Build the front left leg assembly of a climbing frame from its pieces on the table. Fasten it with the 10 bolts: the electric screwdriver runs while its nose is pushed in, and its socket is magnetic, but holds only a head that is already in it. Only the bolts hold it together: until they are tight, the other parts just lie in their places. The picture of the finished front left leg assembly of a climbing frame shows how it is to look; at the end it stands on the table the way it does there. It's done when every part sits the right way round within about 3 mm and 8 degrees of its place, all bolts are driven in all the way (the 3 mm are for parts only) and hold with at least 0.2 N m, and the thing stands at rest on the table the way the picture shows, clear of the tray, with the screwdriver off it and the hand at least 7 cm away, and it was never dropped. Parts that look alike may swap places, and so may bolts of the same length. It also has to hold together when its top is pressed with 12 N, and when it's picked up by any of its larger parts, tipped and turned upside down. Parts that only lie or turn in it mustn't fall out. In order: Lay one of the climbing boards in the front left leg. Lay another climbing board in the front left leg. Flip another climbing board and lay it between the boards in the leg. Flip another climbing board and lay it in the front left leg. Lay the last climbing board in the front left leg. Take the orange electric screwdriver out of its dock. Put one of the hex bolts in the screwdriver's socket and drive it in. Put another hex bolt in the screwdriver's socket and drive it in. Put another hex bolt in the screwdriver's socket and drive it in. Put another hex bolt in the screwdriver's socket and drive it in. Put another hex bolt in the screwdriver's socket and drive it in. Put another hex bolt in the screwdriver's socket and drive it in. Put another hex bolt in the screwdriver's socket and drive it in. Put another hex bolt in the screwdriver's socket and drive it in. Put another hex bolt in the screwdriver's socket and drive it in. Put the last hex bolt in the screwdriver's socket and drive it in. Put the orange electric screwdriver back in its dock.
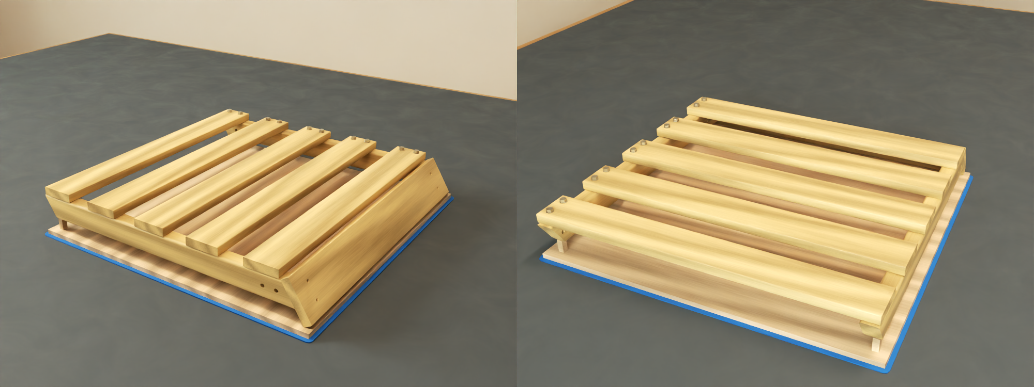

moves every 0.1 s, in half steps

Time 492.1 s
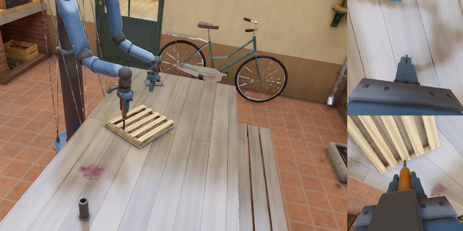C532 R455721596499600499560500420030e390663642 L486755725487589456418515555002e420669758

L473486404487476534500
L475488420490482529500
L480490441495488522500
L487494464497492513500
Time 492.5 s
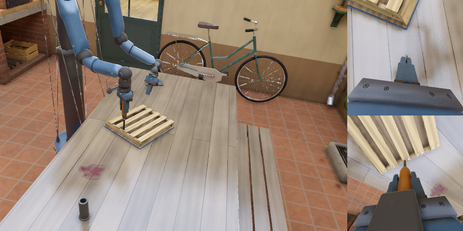C532 R455721596499600500560500420030e390663642 L481753709477583449410502544002e424668755

L494498485497496507500
hold
hold
hold
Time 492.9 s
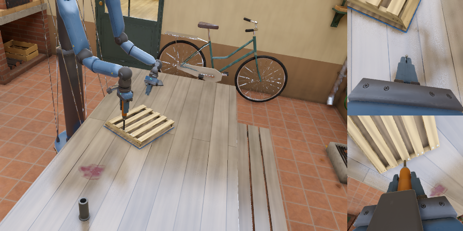C532 R455721596499600499560500420030e390663642 L481753708476582448410500543002e425668755

hold
hold
hold
hold
